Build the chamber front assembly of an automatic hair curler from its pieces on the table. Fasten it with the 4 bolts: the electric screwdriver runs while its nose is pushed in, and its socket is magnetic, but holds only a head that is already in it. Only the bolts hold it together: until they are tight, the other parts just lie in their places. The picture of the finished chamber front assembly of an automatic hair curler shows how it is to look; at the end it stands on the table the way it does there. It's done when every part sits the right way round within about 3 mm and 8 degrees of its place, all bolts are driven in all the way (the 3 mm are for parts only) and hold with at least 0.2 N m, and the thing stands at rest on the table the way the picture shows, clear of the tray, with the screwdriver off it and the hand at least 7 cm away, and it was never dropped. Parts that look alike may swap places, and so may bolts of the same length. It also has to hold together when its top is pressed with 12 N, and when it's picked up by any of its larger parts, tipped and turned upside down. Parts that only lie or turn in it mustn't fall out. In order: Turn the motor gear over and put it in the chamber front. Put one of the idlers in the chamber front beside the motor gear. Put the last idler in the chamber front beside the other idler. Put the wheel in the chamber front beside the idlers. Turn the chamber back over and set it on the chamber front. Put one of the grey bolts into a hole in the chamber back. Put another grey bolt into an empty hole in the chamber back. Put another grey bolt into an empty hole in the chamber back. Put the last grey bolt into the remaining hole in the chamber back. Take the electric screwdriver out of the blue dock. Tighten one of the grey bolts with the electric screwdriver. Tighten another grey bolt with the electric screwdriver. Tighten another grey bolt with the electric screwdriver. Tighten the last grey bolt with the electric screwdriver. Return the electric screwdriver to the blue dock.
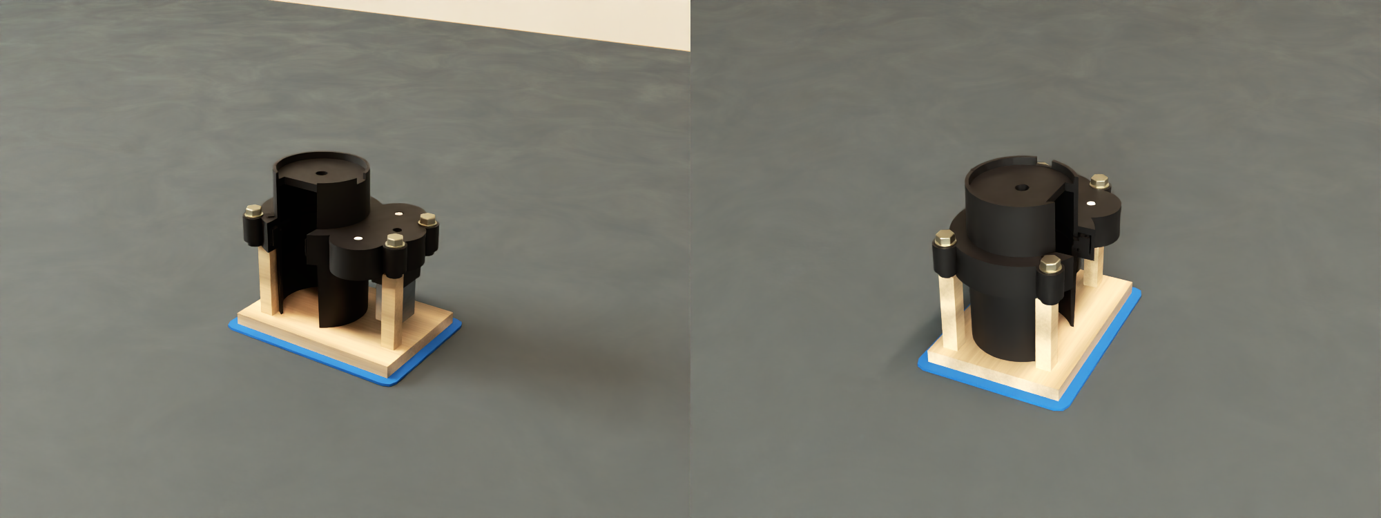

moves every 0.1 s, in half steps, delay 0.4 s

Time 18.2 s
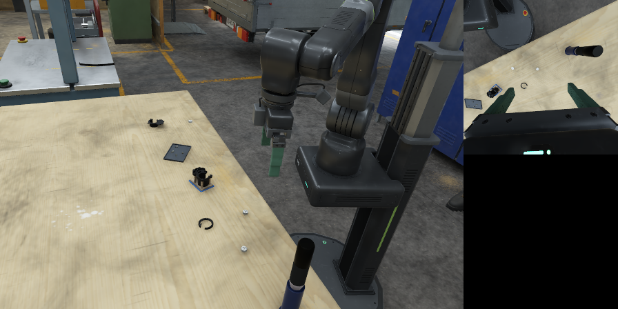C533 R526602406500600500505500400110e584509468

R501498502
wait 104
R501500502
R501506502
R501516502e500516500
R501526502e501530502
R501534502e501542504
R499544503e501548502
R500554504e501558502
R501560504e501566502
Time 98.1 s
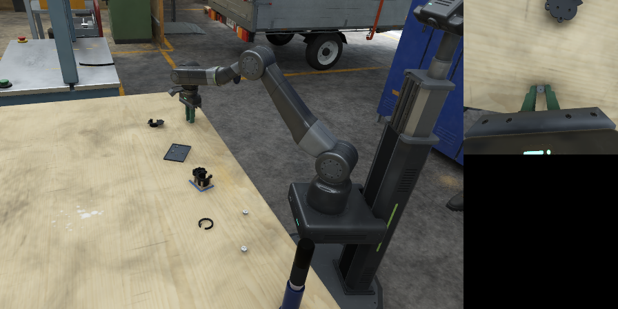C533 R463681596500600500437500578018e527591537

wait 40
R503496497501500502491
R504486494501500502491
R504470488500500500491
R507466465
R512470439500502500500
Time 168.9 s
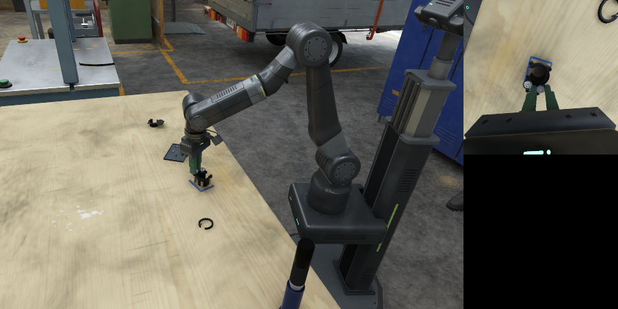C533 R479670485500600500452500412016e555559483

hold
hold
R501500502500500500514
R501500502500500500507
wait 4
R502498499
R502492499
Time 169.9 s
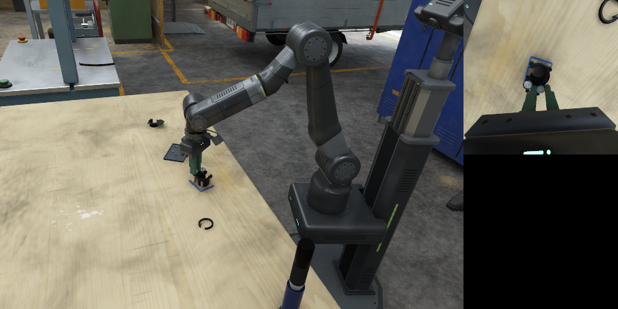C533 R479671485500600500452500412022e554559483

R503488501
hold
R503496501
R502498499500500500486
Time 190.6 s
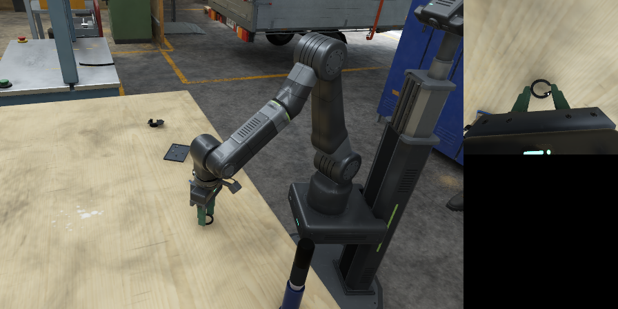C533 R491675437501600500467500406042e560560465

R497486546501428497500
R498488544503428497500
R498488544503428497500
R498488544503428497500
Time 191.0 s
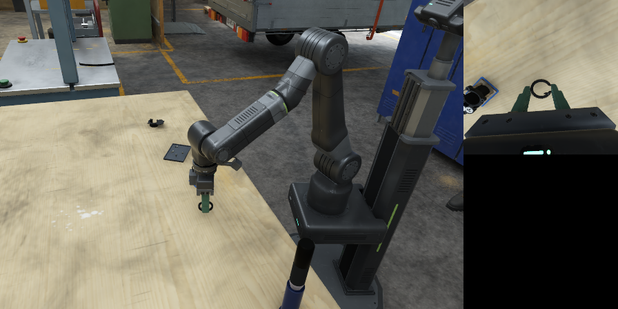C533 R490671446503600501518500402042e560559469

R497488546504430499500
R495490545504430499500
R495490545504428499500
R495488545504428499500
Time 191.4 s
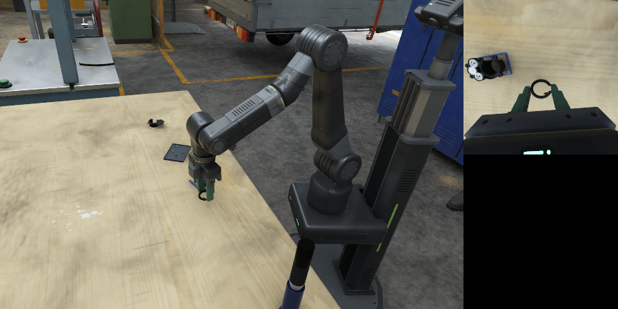C533 R489668456505600504567500426042e561558472

R496486545504428500500
R496486545504428500500
R496486543504430500500
R493488542504430500500
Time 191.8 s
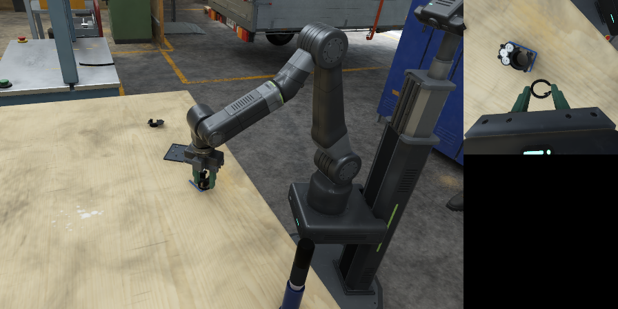C533 R488666466503600509596500472042e562557476

R494496539503434503500
R495506536503442503500
R498516527503460501500
R500522511500480500500
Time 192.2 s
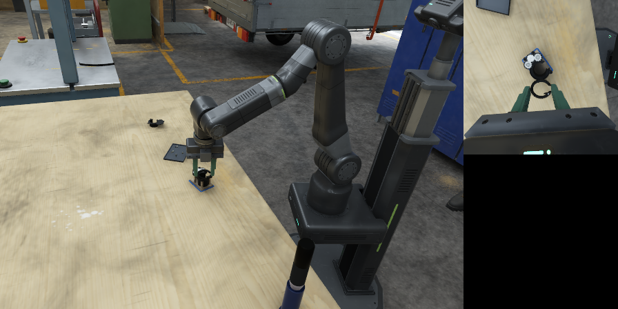C533 R486663475497599511597499526042e565555479

R501518504
R503508501
hold
R502498499501500502500
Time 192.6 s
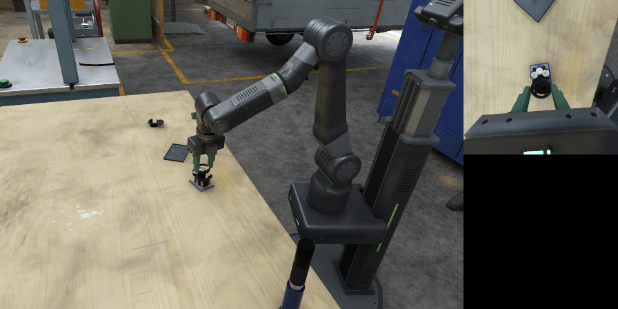C533 R485666482492599511580500560042e565555481

hold
hold
hold
hold
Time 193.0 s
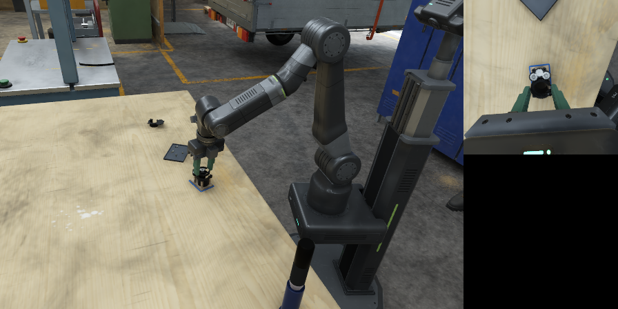C533 R485668482492599511580500561042e565555481

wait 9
R501502502
R499506503
R499506503
hold
hold
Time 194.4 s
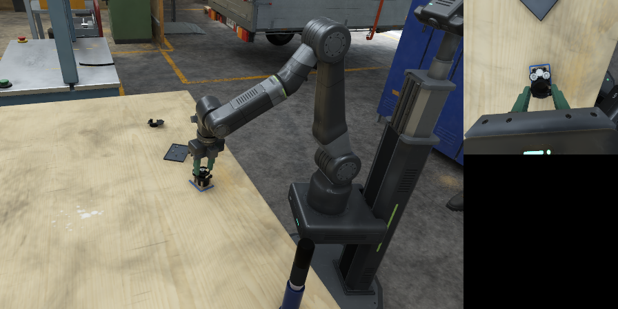C533 R485668482491599511580500561042e564555481

hold
hold
hold
hold
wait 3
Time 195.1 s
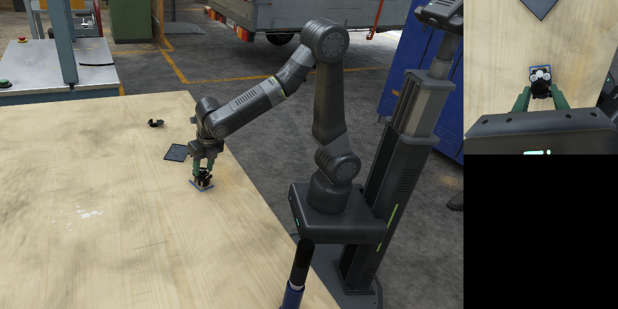C533 R485669482491599511580500561042e564555481

R502502499
hold
R503502501
R503502501
R502500499
R503498497
R503498497
hold
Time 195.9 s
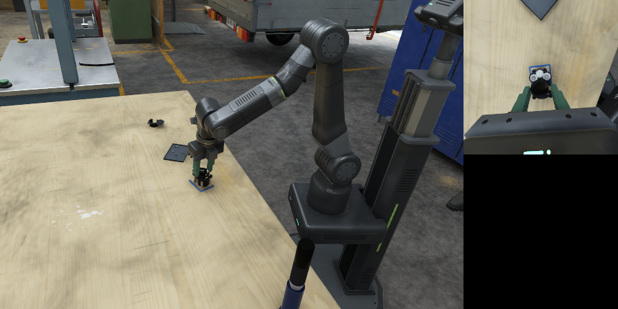C533 R485669482491599511580500561042e563555481

R504500499
R504500499499500496500
R502498499497500493500
R502500499496500491500
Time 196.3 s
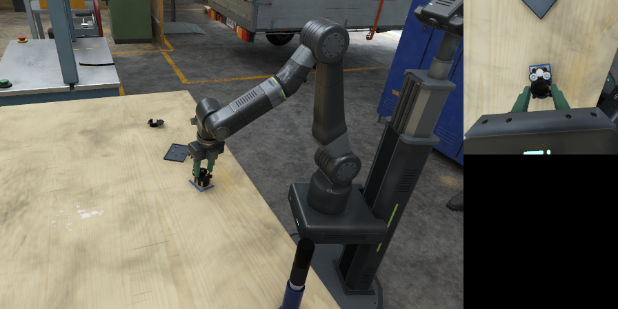C533 R485669482491599511580500561042e564555480

R502500499497500493500
R502500499497500493500
R502500499496502491500
R502502499497500493500
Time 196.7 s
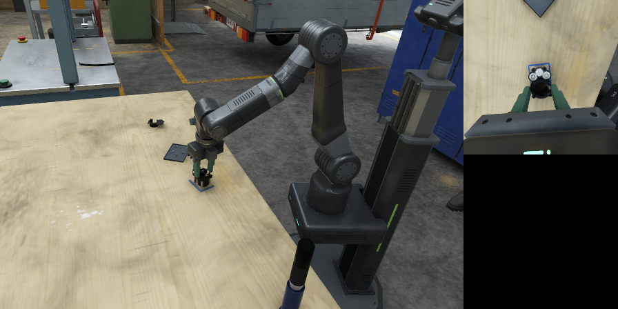C533 R486670482496599510579497561042e562556480

R502502499499498496500
R502502499497500499500
R502502499496504500500
R502502499496502501500
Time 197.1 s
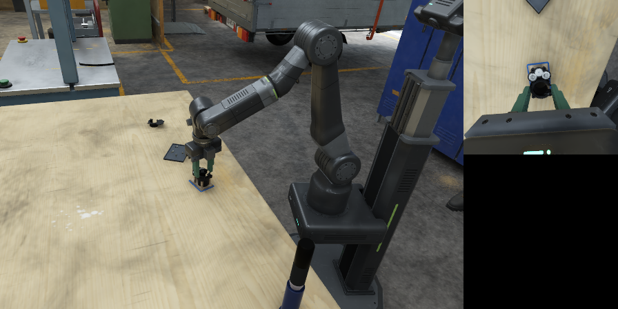C533 R486670482502600508579494561042e559557480

R499502498495498504500
R499502498495496504500
R499500498495496504500
R501500497495496504500
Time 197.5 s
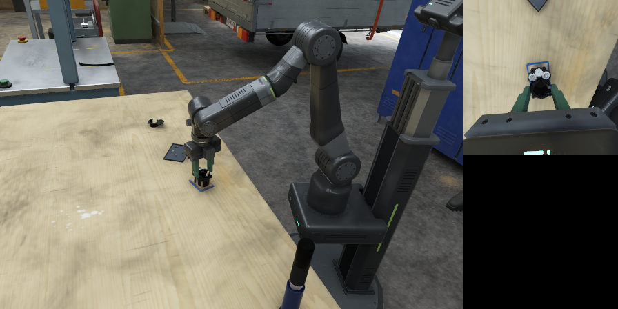C533 R486670482503600505580495560042e559557481

hold
R501500497496498501500
R501500497497500499500
R502500499497502499500
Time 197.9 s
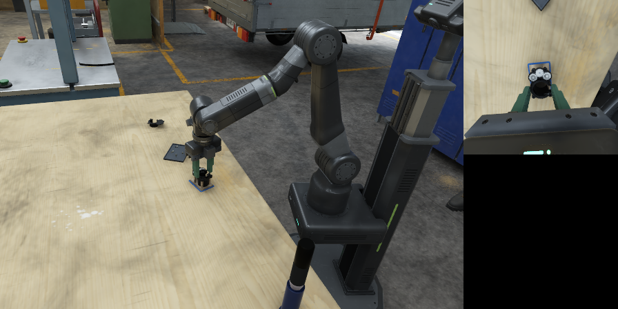C533 R485670482500600502578499562042e560557482

R502500499497504499500
R500502500
R500502500500498500500
hold
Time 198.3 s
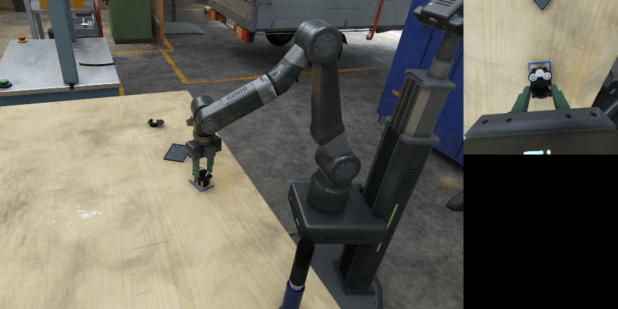C533 R485670482500600501578499562042e560557482

hold
hold
hold
hold
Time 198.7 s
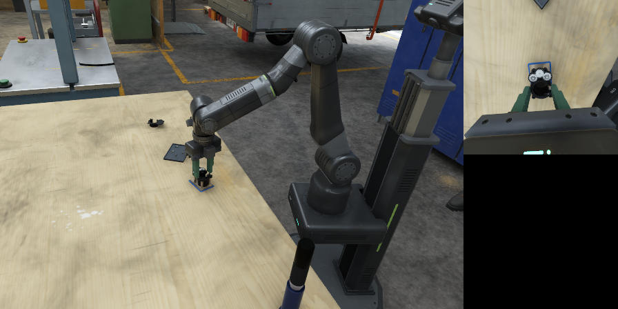C533 R485671482501600500578499562042e559557482

hold
R500500500498498501514
R500500500498498501508
R500500500500500500500
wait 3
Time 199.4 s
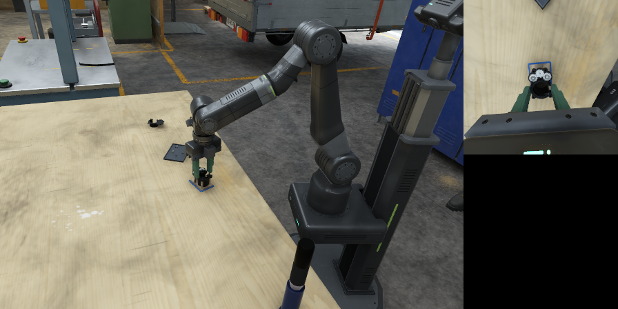C533 R485671482501600500578500563042e559557482

R503496501
R503490501
R502488499
R502492499
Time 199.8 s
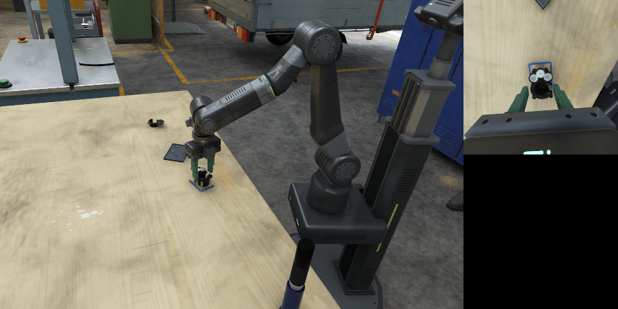C533 R485671482501600500578499563050e559557482

hold
R503498501500500500485
hold
hold
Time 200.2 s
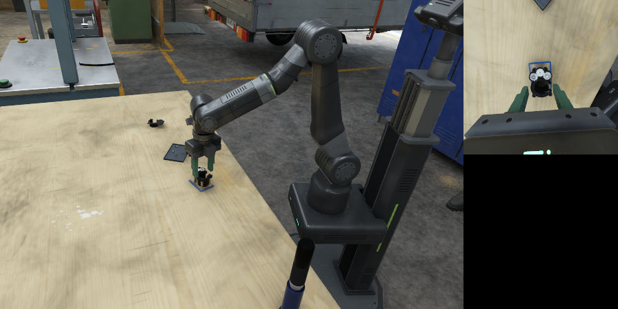C533 R485669482501600500578499563050e560556482

hold
hold
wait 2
R502502499
R502504499
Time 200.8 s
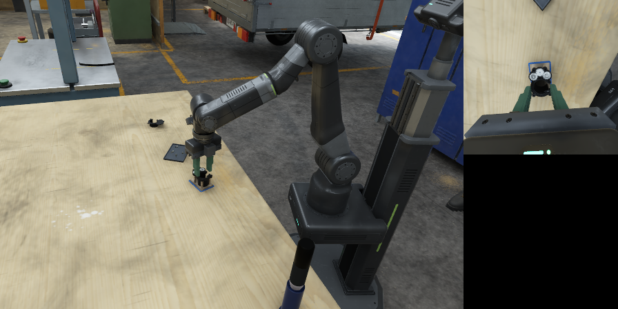C533 R485669482501600500578499563035e560556482

hold
hold
hold
hold
hold
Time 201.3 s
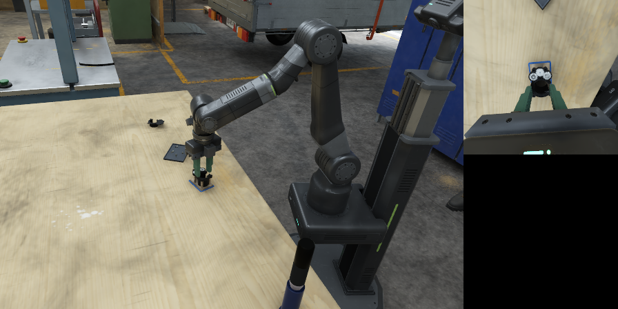C533 R485670482501600500578499563035e560557482

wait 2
R501502502
R501506502
R502508499
R502506499
R502506499
R502508499
R502508499500500500500
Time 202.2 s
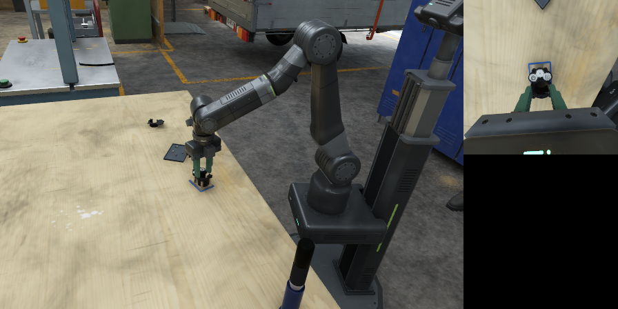C533 R485671482501600500578499563035e559557482

hold
hold
hold
hold
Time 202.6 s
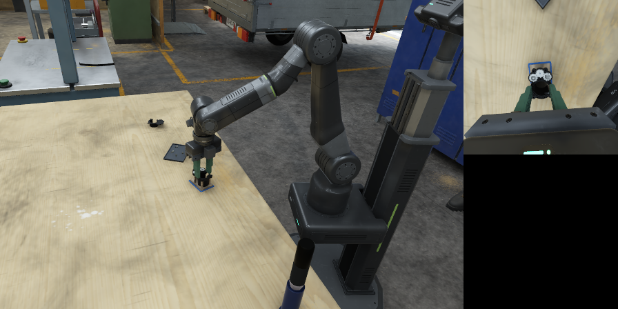C533 R485671482500600500578500563035e559557482

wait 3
R503500501499500498515
R503484501
R503470501
R503466501
R501476502
hold
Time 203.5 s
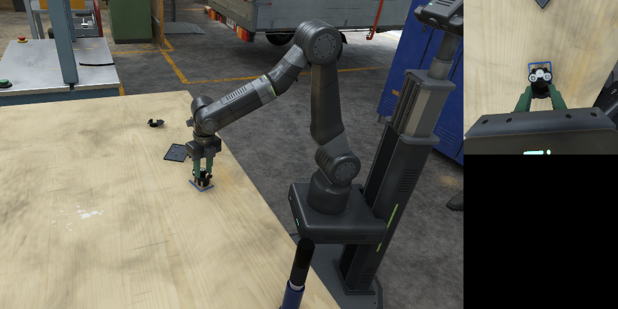C533 R485670482500600499578500563035e560556482

hold
hold
hold
hold
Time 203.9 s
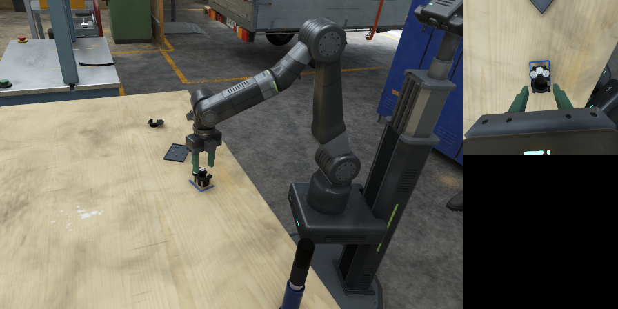C533 R485665482501600500578500563050e563555483

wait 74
B501498500
B504488500
B508475500
B511466500
B510468500
B506480500
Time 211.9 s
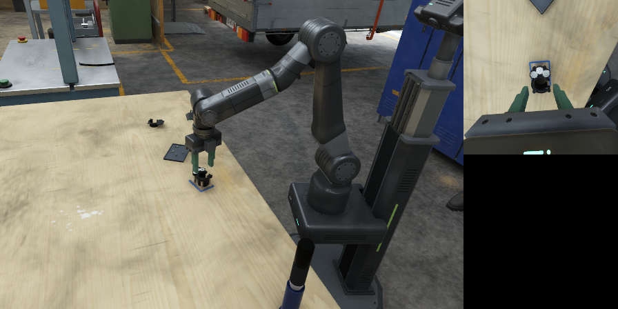C533 R485665483501600500578500563050e562555485

hold
hold
R503498497
hold
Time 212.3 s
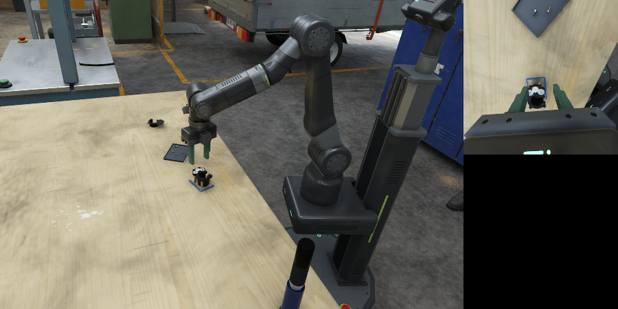C533 R480665497501600499578500563050e557555497

hold
hold
hold
hold
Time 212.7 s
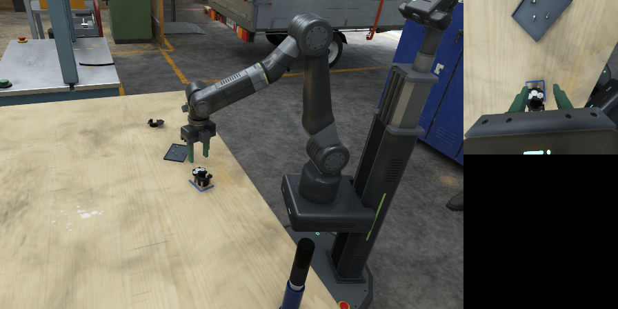C533 R480665496501600500578500563050e557555497

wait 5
R500498504500500500534
R492500518500506500500
R483502537500510500500
R470502560500516500500
R461502574500520500500
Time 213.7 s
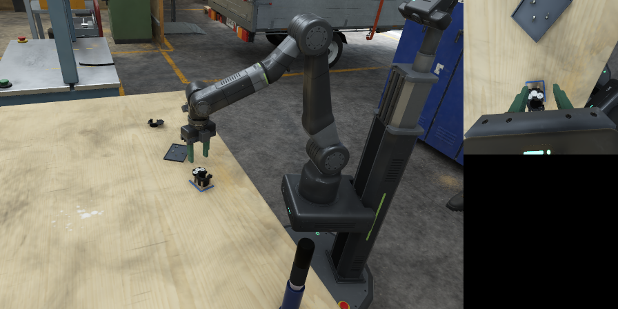C533 R480665497501600500578500563050e557555497

R455502581500522500500
R451500582501522502500
R454500583501524502500
R454500583502524499500
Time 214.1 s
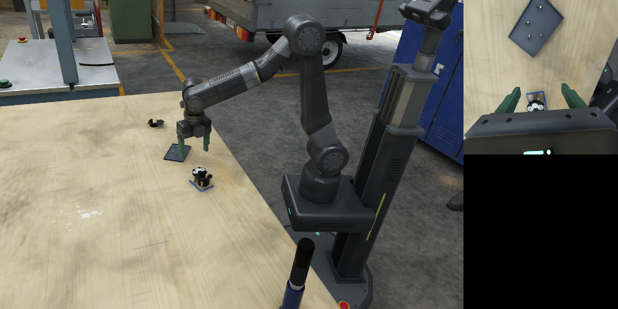C533 R473665509501600499585500553084e551558501

R454502583502522499500
R454504583501522502500
R457504584501524502500
R458504584501524502500
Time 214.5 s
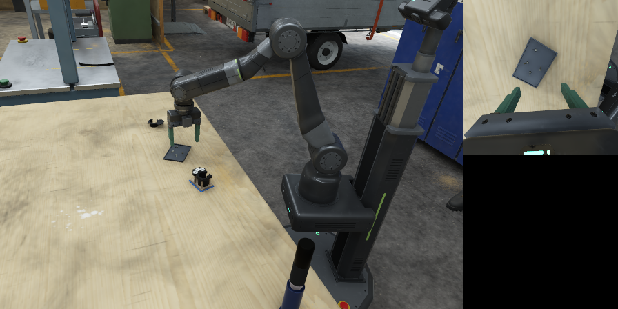C533 R463666527501600499593499537084e541563508

R458504582502524499500
R456504583502524499500
R454502583501522502500
R456502583501522502500
